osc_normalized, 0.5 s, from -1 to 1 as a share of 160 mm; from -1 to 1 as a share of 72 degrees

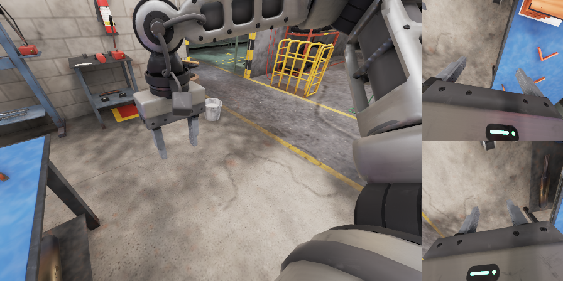R 372 -149 1043, 0 0 -100, 0 100 0, 60. L 450 142 1229, 0 0 -100, 1 100 0, 110. Base. Head -35 38. Camera 110 -49 1268, 65 -45 -61, -57 -82 0

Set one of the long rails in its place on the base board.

[0.003, 0.003, 0.001, 0.000, 0.000, 0.000, -0.10, 0.001, 0.009, 0.000, 0.000, -0.002, 0.004, -1.00, -0.280, 0.000, 0.004, 0.000, 0.000]
